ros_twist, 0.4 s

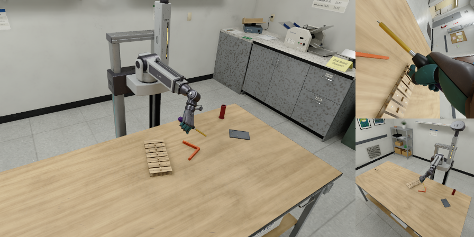R 616 -41 932, -18 -43 -89, 94 -33 -3, 0, tips 35 64 102, 19 32 73, 5 29 74, -8 26 68, -20 27 67. Base. Camera 1591 -749 1815, -69 47 -55, 53 85 6

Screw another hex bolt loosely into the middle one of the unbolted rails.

twist: {linear: {x: 0.028, y: -0.221, z: 0.027}, angular: {x: -0.76, y: 0.10, z: 0.30}}
gripper: {position: 0.000}
thumb: {thumb_x: -0.002, thumb_y: 0.003, thumb_z: -0.003}
index: {index_x: 0.000, index_y: 0.000, index_z: 0.000}
middle: {middle_x: 0.000, middle_y: 0.000, middle_z: 0.000}
ring: {ring_x: 0.000, ring_y: 0.000, ring_z: 0.000}
little: {little_x: 0.002, little_y: 0.002, little_z: 0.002}
cmd_vel: {linear: {x: 0.000, y: 0.000}, angular: {z: 0.000}}
